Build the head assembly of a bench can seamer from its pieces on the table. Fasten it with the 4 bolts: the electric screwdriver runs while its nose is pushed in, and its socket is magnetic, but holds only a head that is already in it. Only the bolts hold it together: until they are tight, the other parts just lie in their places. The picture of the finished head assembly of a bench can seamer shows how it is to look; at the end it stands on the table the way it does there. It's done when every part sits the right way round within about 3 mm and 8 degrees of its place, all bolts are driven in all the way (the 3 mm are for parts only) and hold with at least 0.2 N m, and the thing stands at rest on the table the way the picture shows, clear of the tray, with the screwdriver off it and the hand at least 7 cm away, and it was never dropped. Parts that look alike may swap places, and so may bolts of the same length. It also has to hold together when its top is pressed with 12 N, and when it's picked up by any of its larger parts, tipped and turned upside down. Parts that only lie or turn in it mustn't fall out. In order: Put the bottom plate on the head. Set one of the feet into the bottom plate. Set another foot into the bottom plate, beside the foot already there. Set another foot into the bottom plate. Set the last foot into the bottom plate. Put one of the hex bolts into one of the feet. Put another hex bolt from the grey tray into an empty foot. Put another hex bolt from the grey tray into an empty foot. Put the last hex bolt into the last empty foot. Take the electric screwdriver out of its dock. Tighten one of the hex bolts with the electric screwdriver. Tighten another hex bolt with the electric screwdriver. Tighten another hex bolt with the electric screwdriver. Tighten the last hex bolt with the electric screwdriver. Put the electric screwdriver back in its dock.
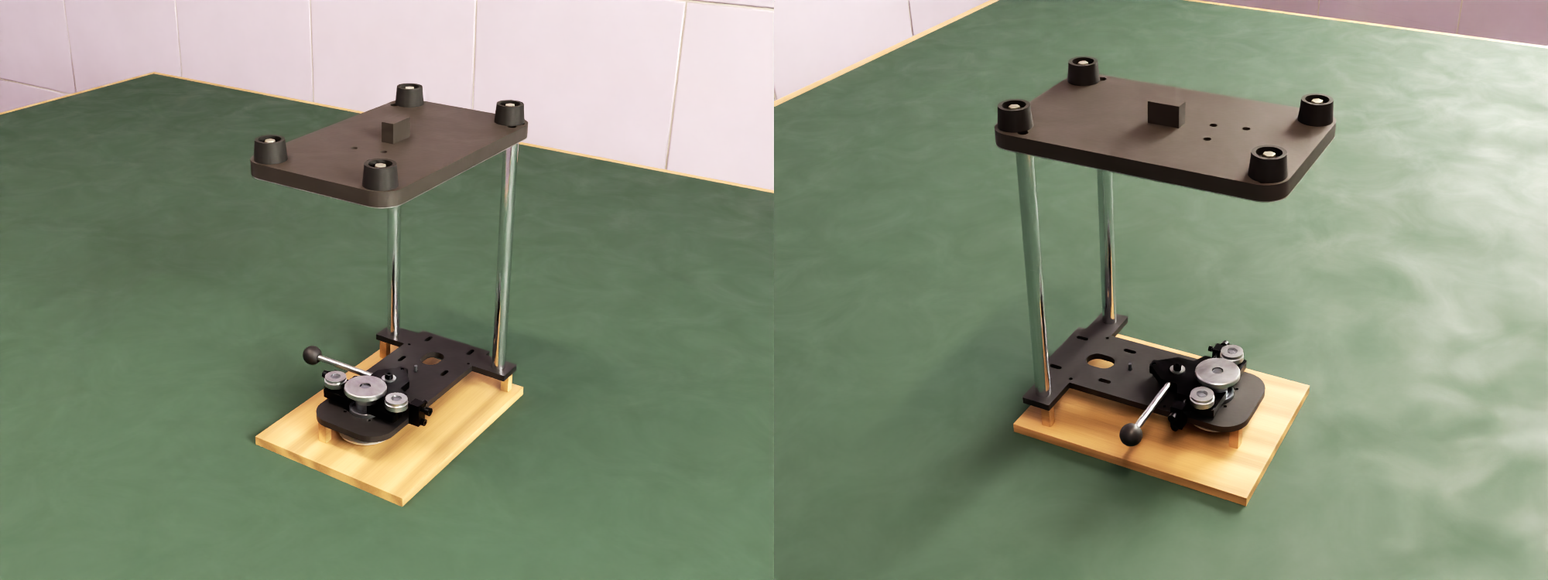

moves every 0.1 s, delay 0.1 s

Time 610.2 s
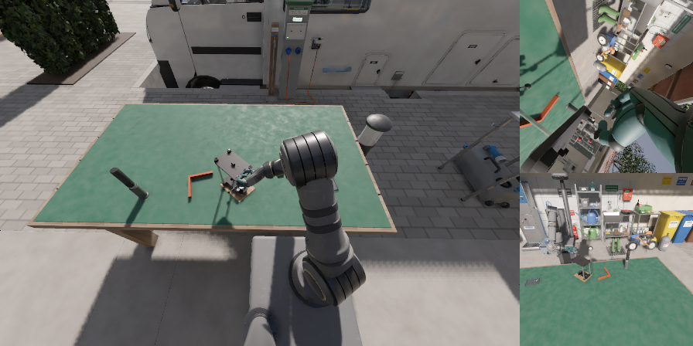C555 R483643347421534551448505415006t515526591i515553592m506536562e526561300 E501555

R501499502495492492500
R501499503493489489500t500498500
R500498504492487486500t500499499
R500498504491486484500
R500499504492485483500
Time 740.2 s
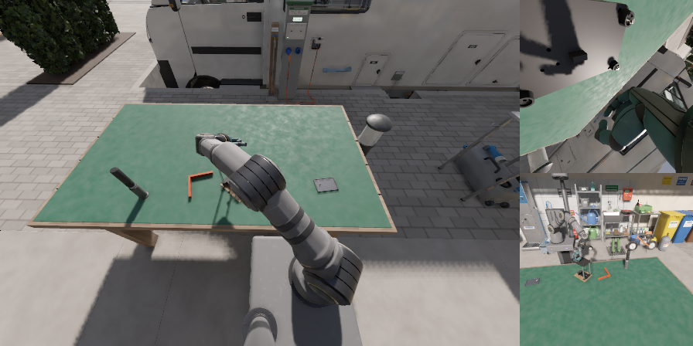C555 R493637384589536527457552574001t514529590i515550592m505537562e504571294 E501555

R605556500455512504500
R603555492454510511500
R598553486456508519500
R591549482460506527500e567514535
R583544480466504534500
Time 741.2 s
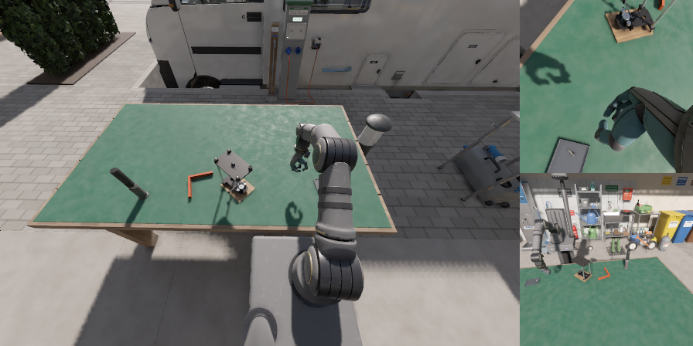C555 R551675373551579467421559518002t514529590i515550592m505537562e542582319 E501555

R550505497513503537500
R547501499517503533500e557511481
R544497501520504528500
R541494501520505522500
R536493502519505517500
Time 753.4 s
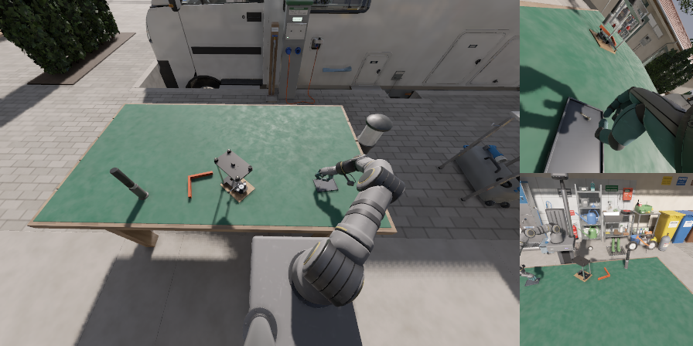C555 R578694374493600503406493533000t515530590i515549592m505537563e578603310 E501555

R497506493500497500500
R497508491500496500500
R497510490500496500500
R498510492
R498509494499497500500
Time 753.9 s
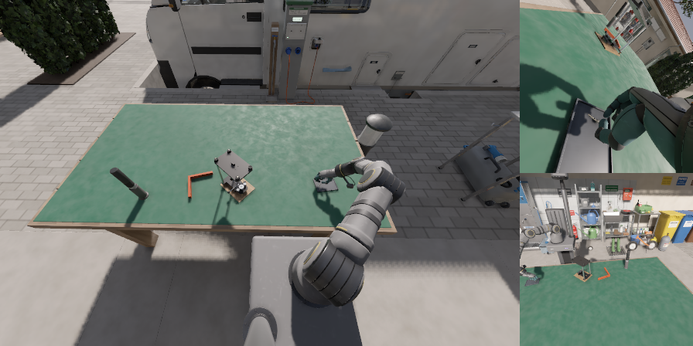C555 R577697371493600502405493529000t515530590i515549592m505537563e579604310 E501555

R499507496
hold
hold
R500501500
hold
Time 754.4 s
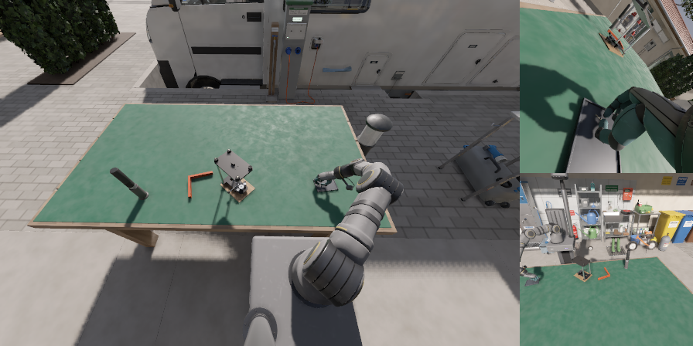C555 R576699369493600501404493527000t515530590i515549592m505537563e579605310 E501555

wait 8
R500501500
hold
R500502500
R500502500
R500502500t500501500i500499500
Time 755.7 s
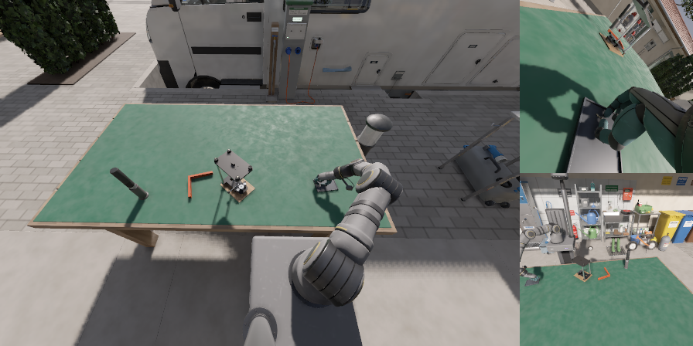C555 R576700370493600501404493527000t515530590i515549592m505537563e578606310 E501555

R500502500t500505500i501495500
R500502500
R500502500i501495499
R500502500t500499500i500499500
R500503500t500501499i500498499m500500498
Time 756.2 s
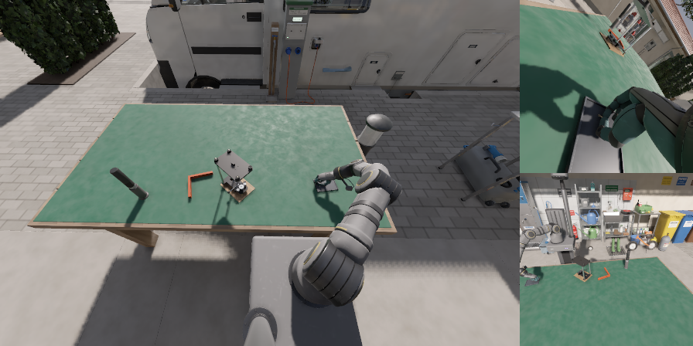C555 R576701370493600501404493527000t515534590i516545592m505537563e578607310 E501555

Rm500500497
hold
Rm500500497
hold
Rm500500498
R500501500
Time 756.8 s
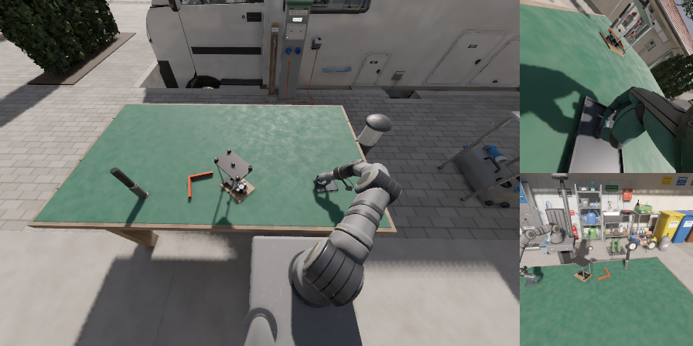C555 R576701370493600501404493527000t515534590i516545591m505537558e578607311 E501555

hold
hold
hold
hold
R500502500
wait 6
Re509504492
hold
hold
hold
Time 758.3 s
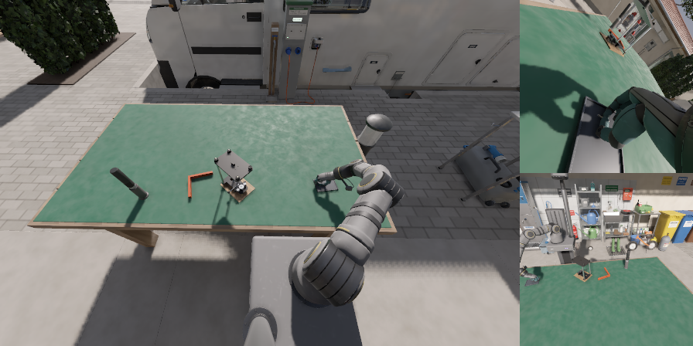C555 R576701370493600501404493527000t515534590i516545591m505537558e580608309 E501555

R500501500
R500500500
R500498500
R500496500
R500494500
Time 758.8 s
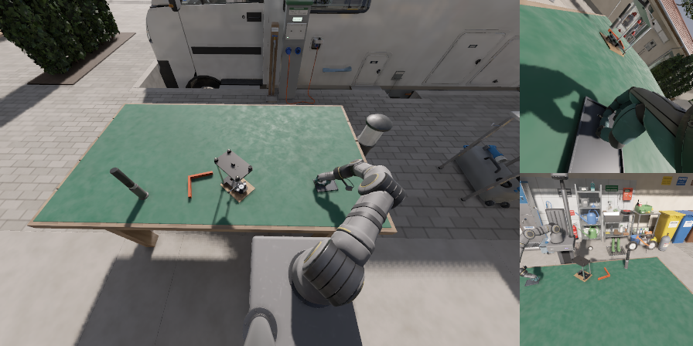C555 R576700370493600501404493527000t515533590i516545591m505537558e581608309 E501555

R500493500
R500493500
R500494500
R500495500t501502499
hold
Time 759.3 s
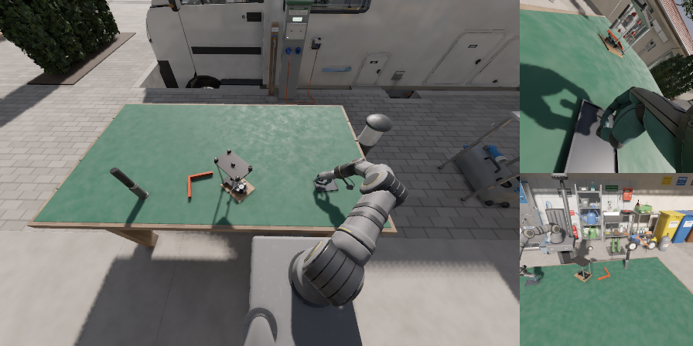C555 R576698370493600501404493527000t515534590i516544591m505537558e581606308 E501555

hold
hold
hold
hold
Rt500502499
hold
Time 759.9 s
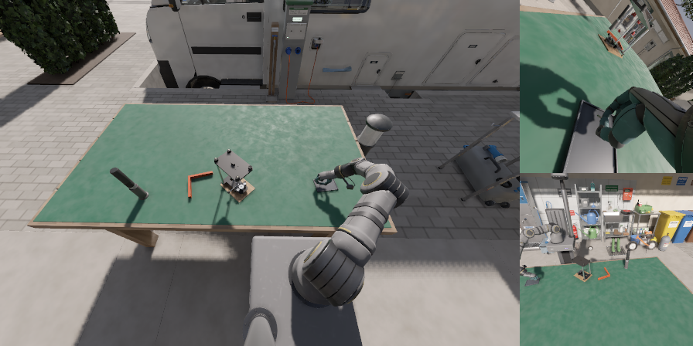C555 R576698370493600501404493527000t515534590i516544591m505537558e581605308 E501555

hold
hold
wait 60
R499498500t499501500
R498496500501499500500
R495493500502498499500
